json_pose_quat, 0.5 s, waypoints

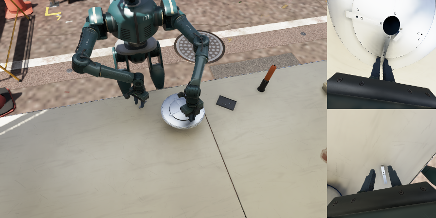R 432 -59 803, 6 -6 -100, -73 -68 0, 36. L 645 207 874, 13 5 -99, -32 95 0, 9. Base. Camera 1240 -89 1914, -55 12 -83, 22 98 0
{"right": {"position": [0.432, -0.059, 0.803], "rotation": [0.019, 0.917, -0.397, 0.039], "gripper": 0.036}, "left": {"position": [0.645, 0.207, 0.874], "rotation": [0.069, -0.163, 0.984, 0.012], "gripper": 0.009}, "base": [0.000, 0.000, 0.000]}

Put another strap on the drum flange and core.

{"left": {"gripper": 0.024}}
